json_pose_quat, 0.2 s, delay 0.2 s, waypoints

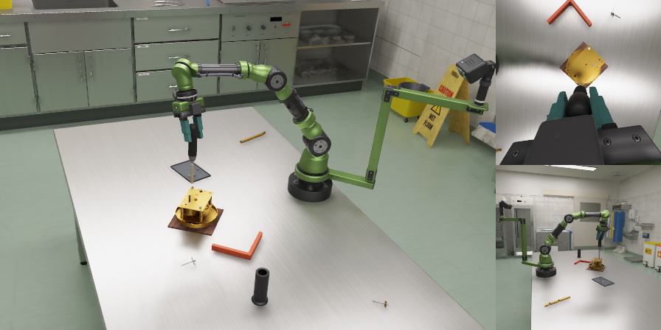R 322 -345 294, 14 26 -96, 89 -46 0, 36. Camera 1715 333 1079, -82 -28 -50, -36 93 7
{"arm": {"position": [0.322, -0.345, 0.294], "rotation": [0.076, -0.845, -0.513, -0.128], "gripper": 0.036}}

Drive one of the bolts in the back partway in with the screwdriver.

{"arm": {"position": [0.322, -0.345, 0.284], "rotation": [0.073, -0.846, -0.513, -0.127], "gripper": 0.000}}
